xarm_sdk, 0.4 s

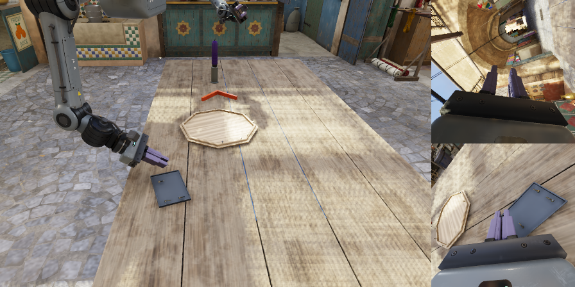R 266 -583 74, 77 25 -59, 1 -92 -39, 6. L 426 166 411, 20 -96 21, 61 -5 -79, 27. Base. Camera 537 -1257 595, -13 83 -54, 99 16 1
right.set_servo_cartesian([266.1, -582.7, 73.8, -146.7, -45.0, -24.5])
right.set_gripper_position(56)
left.set_servo_cartesian([426.0, 165.8, 411.0, -75.1, 35.4, -159.6])
left.set_gripper_position(240)
base.move(0.0, 0.0, 0.0)

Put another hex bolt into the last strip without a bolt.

right.set_servo_cartesian([267.5, -562.6, 84.3, -138.6, -34.2, -41.3])
right.set_gripper_position(2)
left.set_servo_cartesian([425.9, 165.8, 411.0, -75.2, 35.4, -159.6])
